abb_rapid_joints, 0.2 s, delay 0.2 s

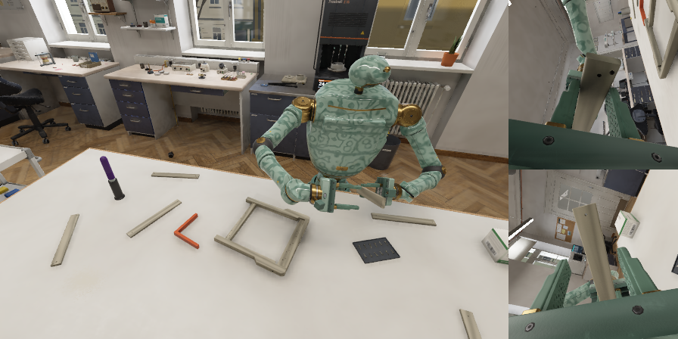R joints 82 37 -74 72 -34 67 -49, 605 -64 267, 0 100 0, 49 0 -87, 58. L joints 31 38 -44 114 142 -27 -22, 463 16 184, 30 -94 17, 50 0 -86, 33. Torso joints 247. Base. Camera 1257 -327 823, -81 -10 -58, -13 99 0
T_ROB_R: MoveAbsJ [82.3,36.6,-74.3,71.8,-33.6,66.8,-49.5], vmax, fine, tool0;
T_ROB_R: g_MoveTo 58.0;
T_ROB_L: MoveAbsJ [30.7,37.8,-43.6,114.0,141.6,-26.6,-22.3], vmax, fine, tool0;
T_ROB_L: g_MoveTo 32.6;
Set_torso [246.6];
Set_base [0.0,0.0,0.0];

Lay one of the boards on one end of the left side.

T_ROB_R: MoveAbsJ [82.3,36.7,-74.2,71.9,-33.5,66.7,-49.4], vmax, fine, tool0;
T_ROB_L: MoveAbsJ [30.7,37.8,-43.6,114.0,141.6,-26.6,-22.4], vmax, fine, tool0;
T_ROB_L: g_MoveTo 0.0;
Set_base [8.2,-31.0,6.8];
